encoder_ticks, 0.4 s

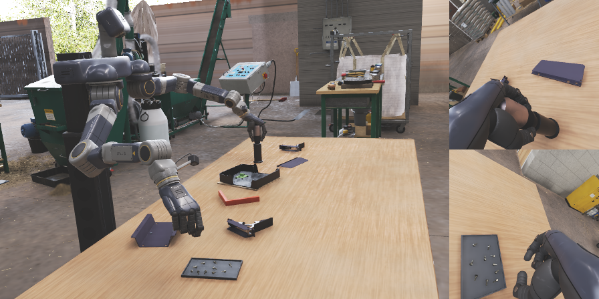R joints 81 61 -59 58 40 -61 14, 453 -690 113, 0 0 -100, 69 -72 0, 10, tips 17 29 106, 18 64 108, 6 43 74, -10 40 66, -21 39 60. L joints 62 86 -105 78 59 -48 53, 586 412 120, 0 0 -100, -93 -37 0, 27, tips 15 -25 124, 24 -66 126, 6 -67 125, -10 -43 56, -22 -42 51. Torso joints 565. Base. Camera 683 -1692 580, -12 96 -23, 99 11 -6
2965,2742,1376,2707,2508,1357,2212,10,17,29,106,18,64,108,6,43,74,-10,40,66,-21,39,60,2758,3028,850,2935,2724,1505,2657,27,15,-25,124,24,-66,126,6,-67,125,-10,-43,56,-22,-42,51,565,0,0,2048

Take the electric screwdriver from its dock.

2955,2739,1384,2681,2525,1375,2194,0,18,40,102,20,54,104,6,43,70,-10,40,62,-21,40,56,2770,3086,888,2964,2785,1461,2631,13,17,-43,119,23,-56,123,6,-59,123,-11,-42,56,-21,-42,51,564,0,0,2048
